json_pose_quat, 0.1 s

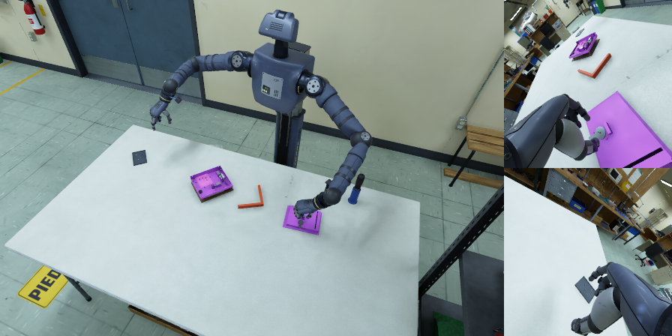R 519 -440 997, 0 -1 -100, 96 -26 0, 53, tips 15 0 124, 15 93 125, 7 43 74, -10 40 66, -21 39 59. L 481 431 833, 0 0 -100, -35 94 0, 22, tips 15 -21 124, 15 -72 125, 6 -44 74, -10 -40 66, -21 -39 59. Base. Camera 1328 752 2042, -57 -41 -71, -59 81 0
{"right": {"position": [0.519, -0.440, 0.997], "rotation": [0.001, 0.795, 0.607, -0.002], "gripper": 0.053, "thumb": [0.015, 0.000, 0.124], "index": [0.015, 0.093, 0.125], "middle": [0.007, 0.043, 0.074], "ring": [-0.010, 0.040, 0.066], "little": [-0.021, 0.039, 0.059]}, "left": {"position": [0.481, 0.431, 0.833], "rotation": [0.000, 0.176, -0.984, 0.001], "gripper": 0.022, "thumb": [0.015, -0.021, 0.124], "index": [0.015, -0.072, 0.125], "middle": [0.006, -0.044, 0.074], "ring": [-0.010, -0.040, 0.066], "little": [-0.021, -0.039, 0.059]}, "base": [0.000, 0.000, 0.000]}

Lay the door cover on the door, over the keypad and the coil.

{"left": {"position": [0.478, 0.430, 0.830], "gripper": 0.021, "thumb": [0.015, -0.022, 0.124], "index": [0.015, -0.073, 0.125], "little": [-0.021, -0.039, 0.060]}}
